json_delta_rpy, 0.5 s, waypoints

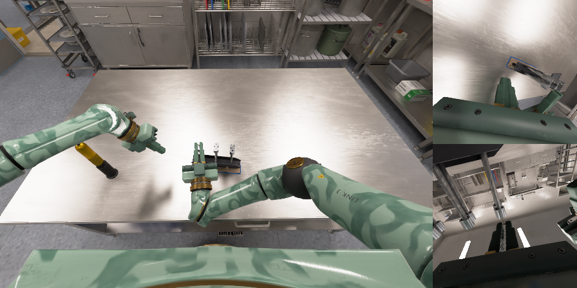R 451 61 941, 98 10 16, -10 100 0, 6. L 460 203 902, 5 -50 -86, 9 -86 50, 0. Base. Head 0 55. Camera 117 0 1430, 57 0 -82, 0 -100 0

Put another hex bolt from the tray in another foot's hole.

{"right": {"position": {"x": -0.5, "y": -1.4, "z": -3.4}, "rotation": {"roll": 2.9, "pitch": -1.8, "yaw": -0.1}, "grip": 0.00}, "left": {"position": {"x": -0.1, "y": 0.0, "z": -0.1}}}
